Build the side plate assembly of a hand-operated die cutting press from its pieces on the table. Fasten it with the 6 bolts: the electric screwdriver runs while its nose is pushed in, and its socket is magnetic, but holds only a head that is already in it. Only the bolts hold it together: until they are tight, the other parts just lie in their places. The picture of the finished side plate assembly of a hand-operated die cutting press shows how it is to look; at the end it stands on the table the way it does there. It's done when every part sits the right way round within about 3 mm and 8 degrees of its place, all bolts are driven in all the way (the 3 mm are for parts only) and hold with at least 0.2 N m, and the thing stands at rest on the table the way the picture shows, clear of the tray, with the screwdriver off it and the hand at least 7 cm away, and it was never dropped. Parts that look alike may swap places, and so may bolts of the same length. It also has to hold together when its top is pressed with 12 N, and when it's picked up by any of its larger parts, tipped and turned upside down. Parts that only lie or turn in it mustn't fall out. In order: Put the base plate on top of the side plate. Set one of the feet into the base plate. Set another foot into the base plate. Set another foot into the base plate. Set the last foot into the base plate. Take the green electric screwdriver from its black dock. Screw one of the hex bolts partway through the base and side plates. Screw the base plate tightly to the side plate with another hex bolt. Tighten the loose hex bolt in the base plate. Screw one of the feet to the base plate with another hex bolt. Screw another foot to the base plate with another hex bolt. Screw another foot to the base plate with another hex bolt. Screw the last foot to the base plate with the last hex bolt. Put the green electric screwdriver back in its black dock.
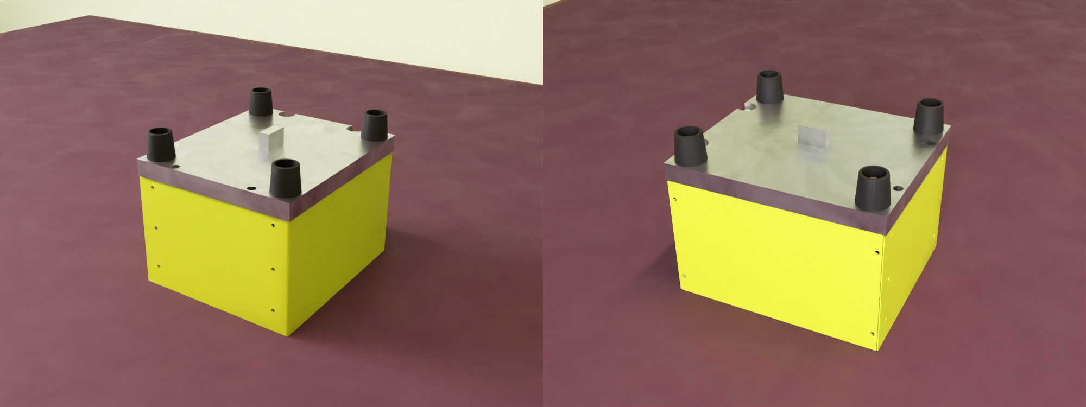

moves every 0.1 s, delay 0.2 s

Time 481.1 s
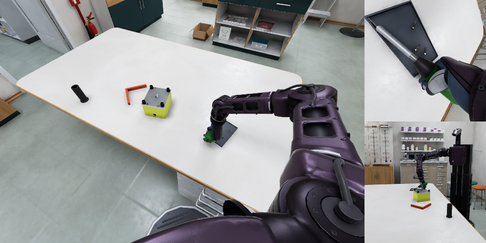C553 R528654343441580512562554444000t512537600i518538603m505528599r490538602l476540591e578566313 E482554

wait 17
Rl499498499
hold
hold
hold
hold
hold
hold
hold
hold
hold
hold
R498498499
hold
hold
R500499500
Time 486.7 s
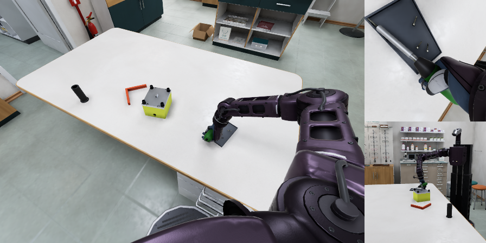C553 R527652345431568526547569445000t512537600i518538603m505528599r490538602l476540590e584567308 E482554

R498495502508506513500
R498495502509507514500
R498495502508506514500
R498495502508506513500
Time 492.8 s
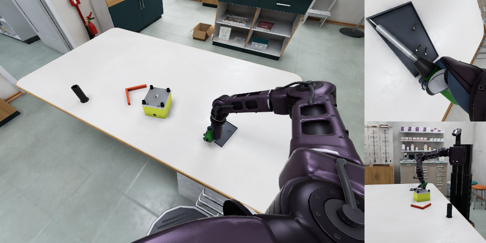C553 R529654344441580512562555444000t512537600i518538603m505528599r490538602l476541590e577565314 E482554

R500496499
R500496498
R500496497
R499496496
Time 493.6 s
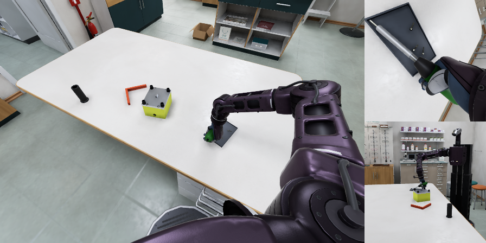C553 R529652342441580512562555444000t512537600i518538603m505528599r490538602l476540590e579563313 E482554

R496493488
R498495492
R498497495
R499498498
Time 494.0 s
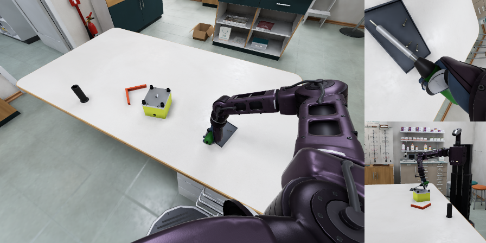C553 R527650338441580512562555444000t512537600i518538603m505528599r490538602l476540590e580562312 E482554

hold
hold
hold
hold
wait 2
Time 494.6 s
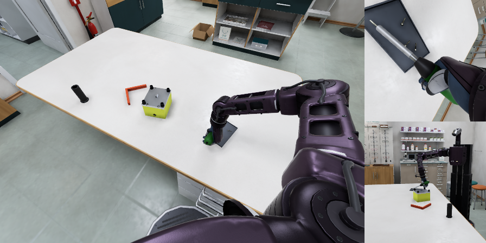C553 R527649337441580512562555444000t512537600i518538603m505528599r490538602l476540590e580562312 E482554

hold
hold
hold
hold
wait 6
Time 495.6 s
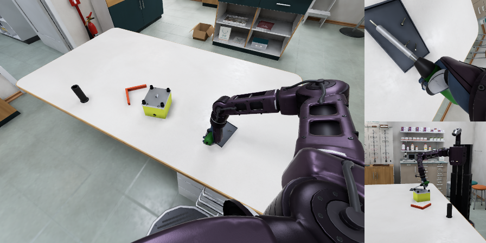C553 R527649337441580512562555444000t512537600i518538603m505528599r490538602l476540590e580562312 E482554

hold
hold
hold
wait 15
R498496499
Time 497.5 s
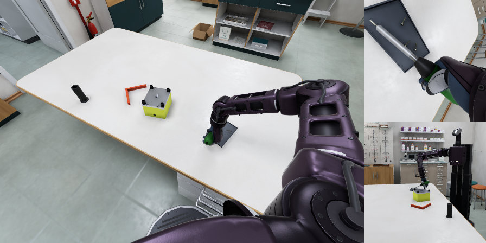C553 R527649337441580512562555444000t512537600i518538603m505528599r490538602l476540590e580562312 E482554

R497492499500501500500
R494486500500501501500
R492481501501501502500
R489474502501501503500
R487469503501501504500
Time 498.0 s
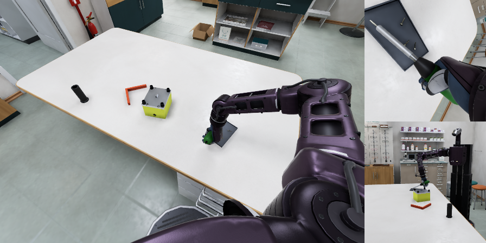C553 R526646338440579513561555443000t512537600i518538603m505528599r490538602l476540590e581560312 E482554

R483463504501501506500
R481460505502502507500e504484499
R479458506502503508500
R478458506502503508500
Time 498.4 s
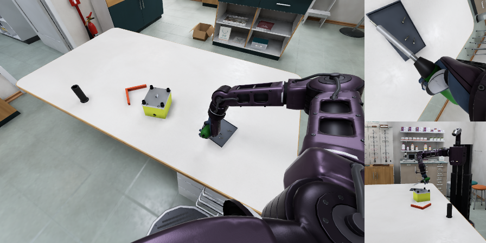C553 R520633340435574515556560443000t512537600i518538603m505528599r490538602l476540590e583555311 E482554

R475459506501503508500
R473461506502503509500
R471464507502503510500
R469467508502504512500
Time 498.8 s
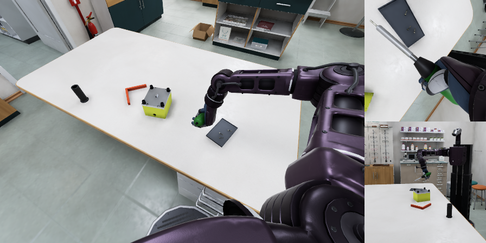C553 R510616343428566520546568442000t512537600i518538603m505528599r490538602l476540590e583550312 E482554

R466470510502505513500
R463473511503506514500
R461478513503507515500
R460482513503508516500e487502508
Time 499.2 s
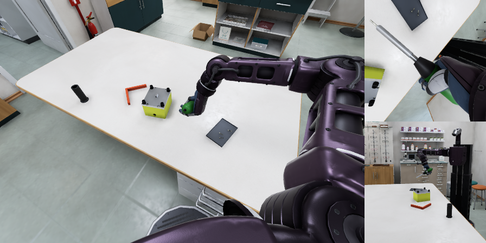C553 R497603347419552527530576442000t512537600i518538603m505528599r490538602l476540590e579549314 E482554

R460486514502509518500
R459490514502510519500
R459495516502511519500
R460496517502512519500
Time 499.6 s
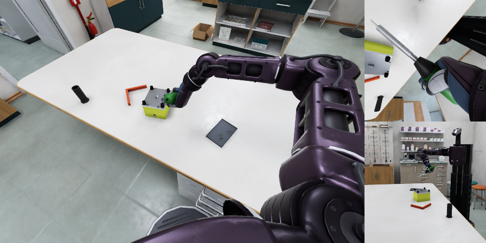C553 R481598353413531538505582443000t512537600i518538603m505528599r490538602l476540590e573553318 E482554

R461497518501513520500e480516508
R463498519501514520500
R466500519500514520500
R470501518500514519500
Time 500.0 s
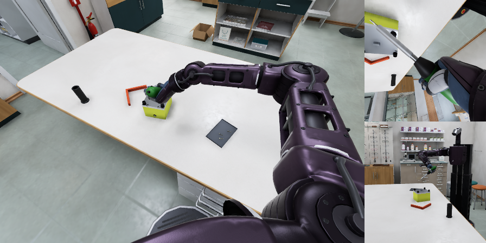C553 R465594362415507553473580446000t512537600i518537603m505528599r490538602l476540590e564559322 E482554

R474501518499515518500
R477500518498516518500l499498500
R481498518497516517500
R485497519496517515500l499497499
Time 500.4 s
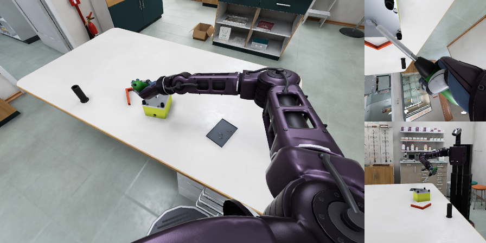C553 R454594370428487568443568453000t512537600i518537603m505528599r490538602l476540590e553560325 E482554

R488495519495517515500
R491493519494518515500
R494492518493519514500
R495491518492519513500
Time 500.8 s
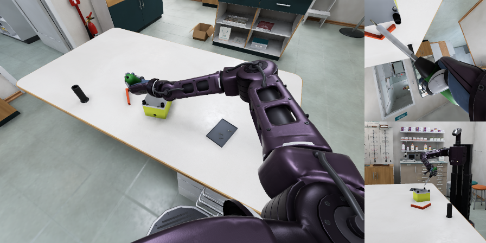C553 R449592379450477583420549465000t512537600i518537603m505528599r490538602l476540590e543560326 E482554

R497492516490519513500
R499494514489520513500
R502498512488520511500
R503501509487519510500e482498500
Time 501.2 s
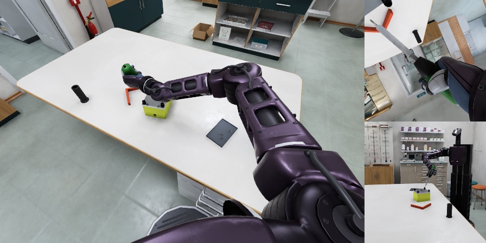C553 R448589387477481596406529483000t512537600i518537603m505528599r490538602l476540590e535562326 E482554

R504503507487518509500
R505504506487517507500
R504505504488514506500
R503505501491511505500
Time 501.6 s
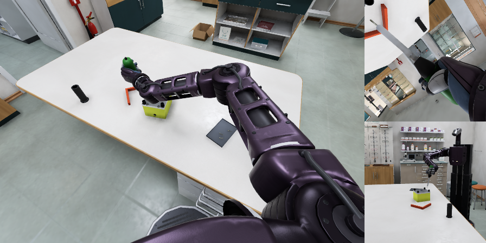C553 R450590391505497600401514505000t512537600i518537603m505528599r490538602l476540590e529561326 E482554

R502504500493508503500
R501502499495505502500
R500501499497503501500
hold
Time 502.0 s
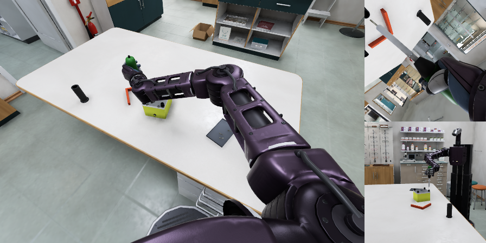C553 R452593392518510598402510517000t512537600i518537603m505528599r490538602l476540590e526562326 E482554

hold
R500499498499500500500
hold
hold
hold
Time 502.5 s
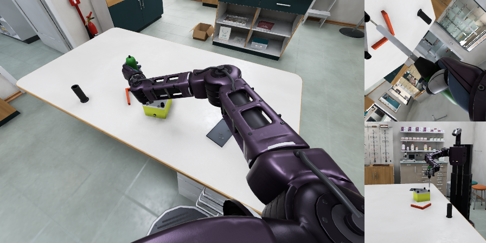C553 R452593392520512597402509519000t512537600i518537603m505528599r490538602l476540590e526562326 E482554

hold
hold
hold
hold
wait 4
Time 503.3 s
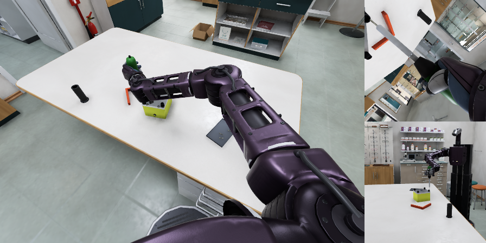C553 R452593392520512597402509519000t512537599i518537603m505528599r490538602l476540590e526562326 E482554

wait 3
R500500499
R500502499
R501503500
R501504499500500500500
R501504499
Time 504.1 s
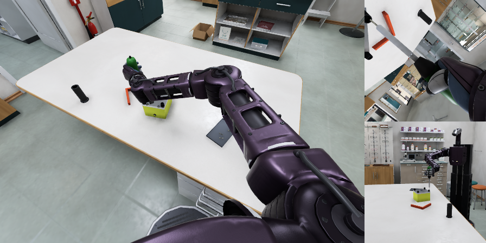C553 R453594393520512597402509519000t512537599i518537603m505528599r490538602l476540590e526563326 E482554

R500503499
R499501499
R499500498
hold
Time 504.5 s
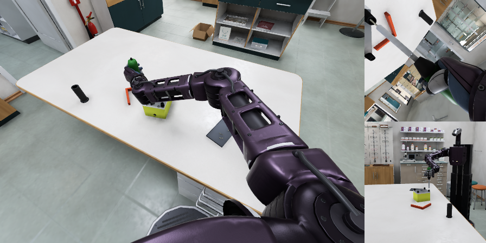C553 R453596393520512597402509519000t512537599i518537603m505528599r490538602l476540590e526564325 E482554

hold
hold
hold
hold
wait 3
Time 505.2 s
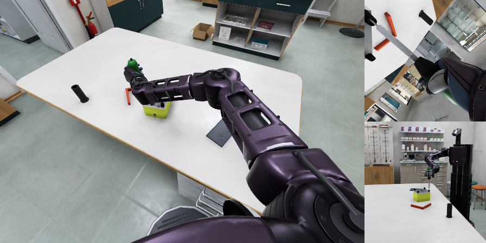C553 R453596393520512597402509519000t512537599i518537603m505528599r490538602l476540590e526564325 E482554

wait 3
R499499499
R499500499
R499501499
hold
R500501499
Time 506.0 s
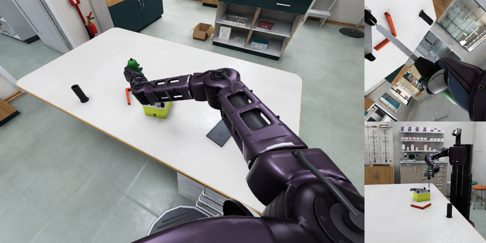C553 R453597393520512597402509519000t512537599i518537603m505528599r490538602l476540590e526564325 E482554

hold
R500501498
hold
R499501498
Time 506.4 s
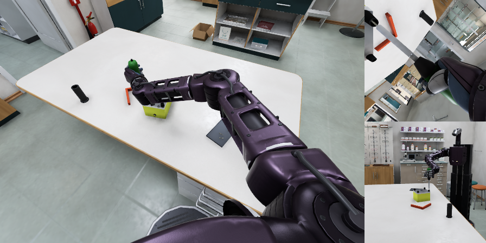C553 R453597393520512597402509519000t512537599i518537603m505528599r490538602l476540590e526565325 E482554

R499501499
R499501499
R499500498
R499500498
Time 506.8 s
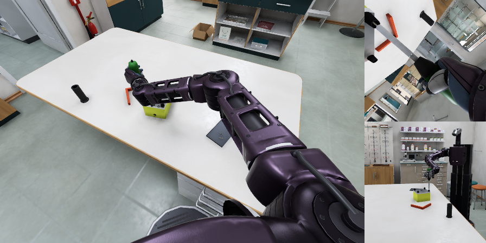C553 R453599393520512597402509519000t512537599i518537603m505528599r490538602l476540590e525566325 E482554

R500500498
R500500498
hold
hold
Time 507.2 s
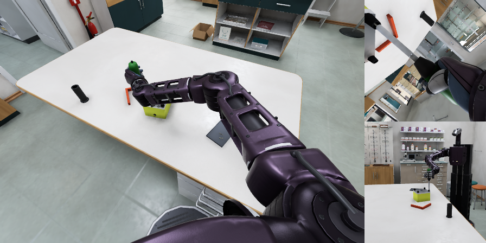C553 R453599393520512597402509519000t512537599i518537603m505528599r490538602l476540590e525566325 E482554

hold
hold
hold
hold
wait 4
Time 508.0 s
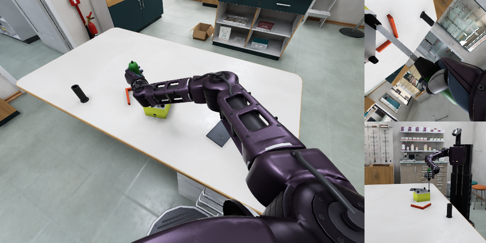C553 R453599393520512597402509519000t512537599i518537603m505528599r490538602l476540590e525566325 E482554

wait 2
R499498500
R499498500500501499500
R499499500
R499499500
hold
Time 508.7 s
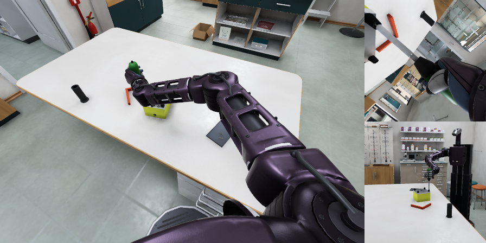C553 R453599393521511597402510520000t512537599i518537603m505528599r490538602l476540590e525566325 E482554

hold
hold
hold
hold
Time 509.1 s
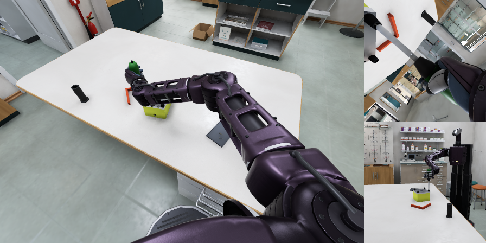C553 R453599394521511597403510520000t512537599i518537603m505528599r490538602l476540590e524566325 E482554

hold
hold
hold
hold
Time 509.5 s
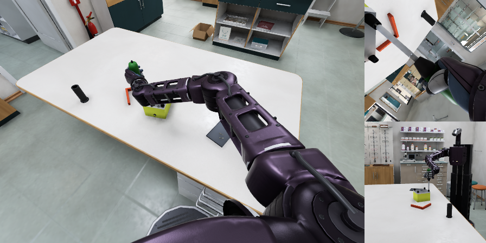C553 R453599394521511597403510520000t512537599i518537603m505528599r490538602l476540590e524566325 E482554

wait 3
R499499498
R499500498
hold
R499500499
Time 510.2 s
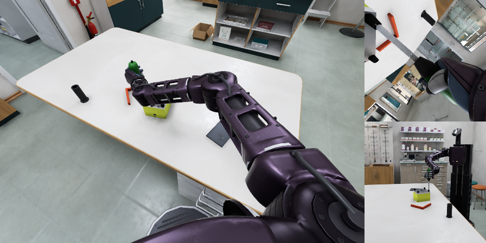C553 R453599394521511597403510520000t512537599i518537603m505528599r490538602l476540590e524566325 E482554

R499500499
R500501499
R500501499500500500500
R500501499
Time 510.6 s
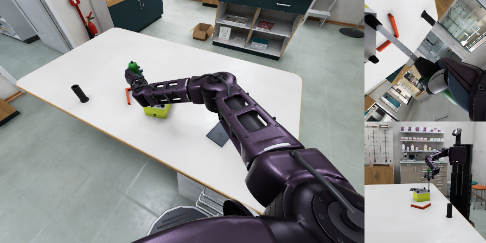C553 R453600394521511597403510520000t512537599i518537603m505528599r490538602l476540590e524567325 E482554

R499499498i497472479
hold
hold
hold
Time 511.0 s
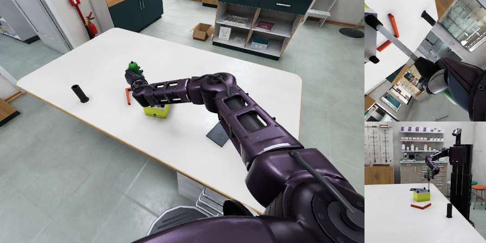C553 R453600394521511597403510520000t512537599i517538603m505528599r490538602l476540590e524567325 E482554

Ri497471478
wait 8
R501499498
R502499498
R503499498
hold
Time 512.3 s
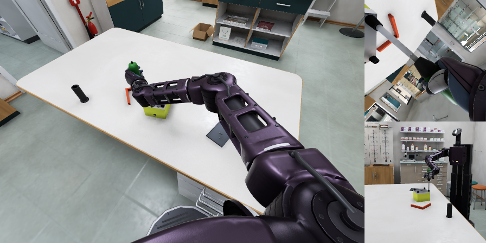C553 R453600394521511597403510520000t512537600i517538604m505528599r490538602l476540590e525567325 E482554

R499499498l499498500
R497499499
R496499499
R496499499l499497499
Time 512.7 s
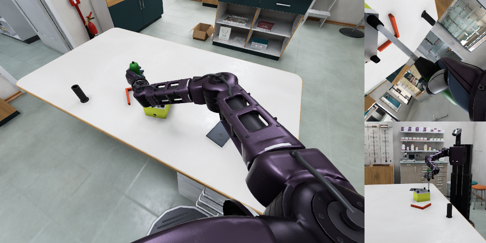C553 R454600393521511597403510520000t512537600i517538604m505528599r490538602l476541591e525567325 E482554

R496499499
R497499499
R499498499
R501498498
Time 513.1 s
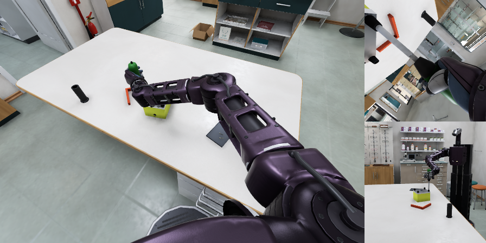C553 R452600394521511597403510520000t512537600i517538603m505528599r490538602l475541591e523567324 E482554

R503498499l500497499
R504498499
R504499499
R503499498
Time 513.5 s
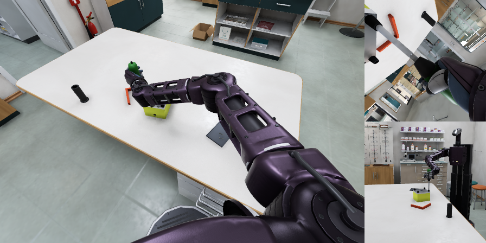C553 R453600394521511597403510520000t512537600i517538603m505528599r490538602l476541591e525567325 E482554

R500499498
R497499499
R496499499
R496499499
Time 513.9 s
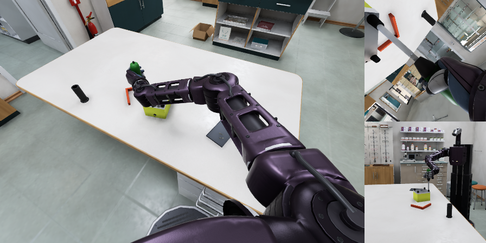C553 R454600394521511597402510520000t512537600i517538603m505528599r490538602l476540590e525567325 E482554

R496499499
Rl499498499
R499499498
R501499498
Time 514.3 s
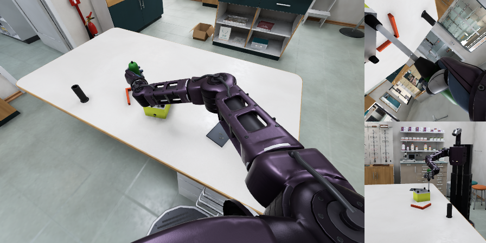C553 R452600394521511597403510520000t512537600i517538603m505528599r490538602l476540591e524567324 E482554

hold
R501499498
hold
Rl498498500
